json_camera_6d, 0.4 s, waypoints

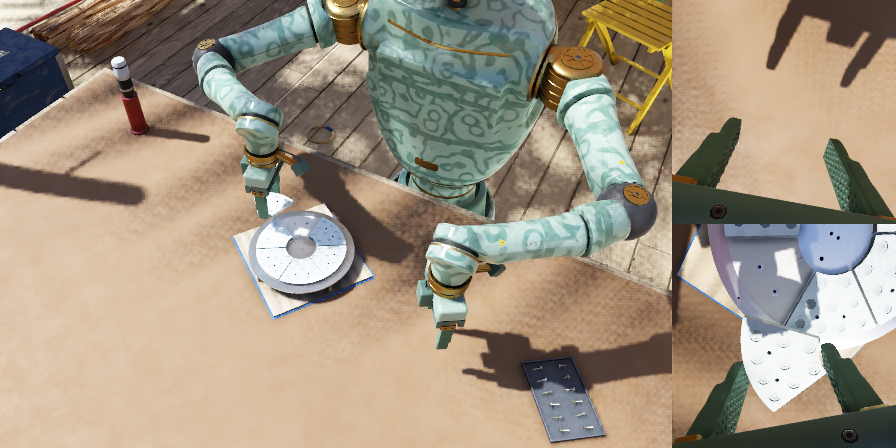R -140 -48 1236, 0 66 75, -25 73 -64, 63. L 181 176 1048, 0 66 75, 7 75 -66, 73. Base. Camera 976, 0 -66 -75
{"right": {"position": [-0.140, -0.048, 1.236], "rotation": [0.967, 0.189, -0.168, -0.253, 0.726, -0.640], "gripper": 0.063}, "left": {"position": [0.181, 0.176, 1.048], "rotation": [0.998, -0.047, 0.047, 0.066, 0.749, -0.659], "gripper": 0.073}, "base": [0.000, 0.000, 0.000]}

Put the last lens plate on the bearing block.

{"right": {"position": [-0.087, -0.032, 1.223], "rotation": [1.000, -0.006, -0.003, 0.002, 0.751, -0.660], "gripper": 0.058}, "left": {"position": [0.181, 0.176, 1.047], "rotation": [0.998, -0.046, 0.048, 0.066, 0.750, -0.658], "gripper": 0.073}, "base": [0.000, 0.000, 0.000]}
